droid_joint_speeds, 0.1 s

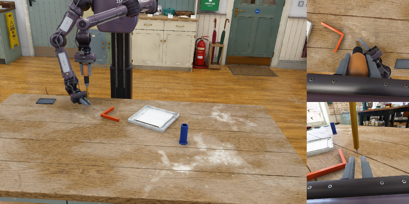R joints 20 34 -95 56 50 29 -118, 449 -124 77, 70 70 -14, 71 -71 -1, 14. L joints 94 -13 -112 67 -70 13 -9, 462 -118 282, -1 0 -100, 0 -100 0, 35. Torso joints 900. Base. Camera 2054 354 862, -91 -4 -42, -6 100 4

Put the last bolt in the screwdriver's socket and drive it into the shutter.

[0.00, 0.00, 0.00, 0.00, 0.00, 0.00, 0.00, 0.87, 0.00, 0.00, 0.00, 0.00, 0.00, 0.00, 0.00, 0.77, 0.000, 0.000, 0.000, 0.00]
